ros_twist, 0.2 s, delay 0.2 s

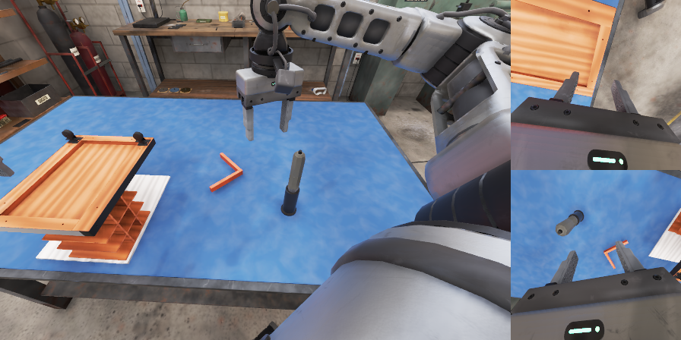R 386 -285 1049, 0 0 -100, 22 98 0, 70. L 544 185 1041, 0 0 -100, -78 63 0, 60. Base. Head -36 45. Camera 106 -48 1293, 57 -42 -71, -59 -81 0

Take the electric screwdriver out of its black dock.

right_twist: {linear: {x: -0.089, y: -0.100, z: 0.012}, angular: {x: 0.00, y: 0.00, z: 0.65}}
right_gripper: {position: 0.064}
left_twist: {linear: {x: 0.000, y: 0.000, z: 0.000}, angular: {x: 0.00, y: 0.00, z: 0.00}}
left_gripper: {position: 0.060}
cmd_vel: {linear: {x: 0.000, y: 0.000}, angular: {z: 0.00}}
head: {pan: 0.00, tilt: 0.00}
